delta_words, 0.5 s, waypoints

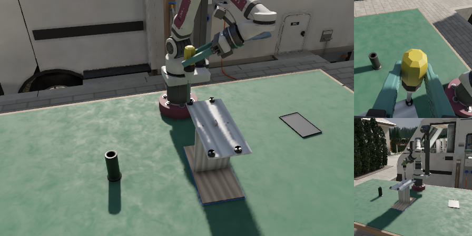R 31 390 850, -83 53 16, 18 0 98, 33. Camera 745, 0 58 81, 100 0 0

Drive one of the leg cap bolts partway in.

R down 2 tipaway 0 close 33
